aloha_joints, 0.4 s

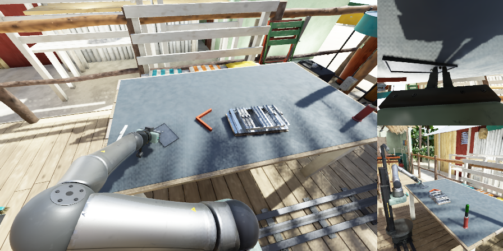R joints -87 55 -61 118 -11 11 86, 535 209 18, 68 -36 -64, 46 89 0, 10. Torso joints 379. Base. Camera 9 134 629, 66 -14 -74, -20 -98 0
[-1.520, 0.967, -1.066, 2.053, -0.188, 0.199, 1.498, 0.09, 0.379, 0.000, 0.000, 0.000]

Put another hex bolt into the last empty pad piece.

[-1.518, 0.968, -1.064, 2.057, -0.184, 0.189, 1.501, 0.07, 0.379, 0.000, 0.000, 0.000]
